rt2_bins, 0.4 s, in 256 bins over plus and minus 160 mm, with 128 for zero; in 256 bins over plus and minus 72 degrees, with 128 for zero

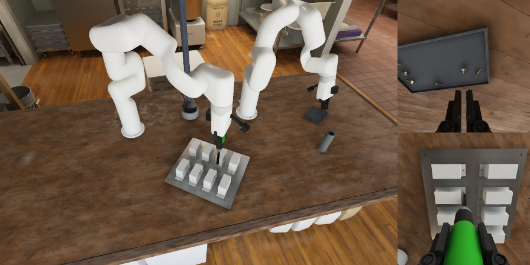R 409 49 978, 2 4 -100, 79 -61 -1, 34. L 166 753 826, 30 12 -95, -38 93 0, 6. Camera 989 -172 1624, -68 16 -71, 22 98 0

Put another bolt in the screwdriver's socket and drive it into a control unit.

0 127 129 122 128 128 128 255 129 128 108 128 128 129 232
